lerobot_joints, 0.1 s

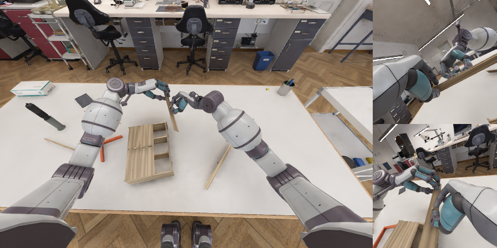R joints 46 26 -39 110 50 -55 54, 647 98 196, -17 76 -63, 98 19 -5, 0, tips 24 44 132, 28 68 135, 9 56 79. L joints 44 30 -14 89 104 -67 -63, 728 137 216, 16 -65 -74, -24 71 -67, 13, tips 21 -42 153, 29 -74 154, 5 -75 154. Torso joints 512. Base. Camera 166 1 713, 59 1 -81, 2 -100 0
{"right_j1.pos": 45.8, "right_j2.pos": 25.6, "right_j3.pos": -39.0, "right_j4.pos": 109.7, "right_j5.pos": 50.3, "right_j6.pos": -55.1, "right_j7.pos": 54.3, "right_grip.pos": 0, "right_thumb_x.pos": 24.4, "right_thumb_y.pos": 44.4, "right_thumb_z.pos": 132.5, "right_index_x.pos": 27.8, "right_index_y.pos": 67.9, "right_index_z.pos": 135.3, "right_middle_x.pos": 8.9, "right_middle_y.pos": 55.8, "right_middle_z.pos": 78.8, "left_j1.pos": 44.4, "left_j2.pos": 29.6, "left_j3.pos": -14.1, "left_j4.pos": 89.0, "left_j5.pos": 103.8, "left_j6.pos": -67.3, "left_j7.pos": -63.1, "left_grip.pos": 11, "left_thumb_x.pos": 20.8, "left_thumb_y.pos": -41.6, "left_thumb_z.pos": 153.1, "left_index_x.pos": 29.1, "left_index_y.pos": -73.7, "left_index_z.pos": 154.4, "left_middle_x.pos": 5.2, "left_middle_y.pos": -75.4, "left_middle_z.pos": 154.4, "t1.pos": 511.8, "forward.pos": 0.0, "left.pos": 0.0, "turn_left.pos": 0.0}

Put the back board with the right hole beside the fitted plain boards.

{"right_j1.pos": 45.8, "right_j2.pos": 25.6, "right_j3.pos": -39.0, "right_j4.pos": 109.7, "right_j5.pos": 50.3, "right_j6.pos": -55.1, "right_j7.pos": 54.3, "right_grip.pos": 0, "right_thumb_x.pos": 24.9, "right_thumb_y.pos": 48.3, "right_thumb_z.pos": 131.0, "right_index_x.pos": 28.8, "right_index_y.pos": 63.0, "right_index_z.pos": 132.3, "right_middle_x.pos": 8.9, "right_middle_y.pos": 55.8, "right_middle_z.pos": 78.6, "left_j1.pos": 44.5, "left_j2.pos": 30.8, "left_j3.pos": -13.2, "left_j4.pos": 90.0, "left_j5.pos": 104.5, "left_j6.pos": -68.0, "left_j7.pos": -62.0, "left_grip.pos": 17, "left_thumb_x.pos": 21.0, "left_thumb_y.pos": -37.8, "left_thumb_z.pos": 153.1, "left_index_x.pos": 29.1, "left_index_y.pos": -78.0, "left_index_z.pos": 154.5, "left_middle_x.pos": 5.2, "left_middle_y.pos": -78.7, "left_middle_z.pos": 154.5, "t1.pos": 511.9, "forward.pos": -0.1, "left.pos": 0.2, "turn_left.pos": 0.0}
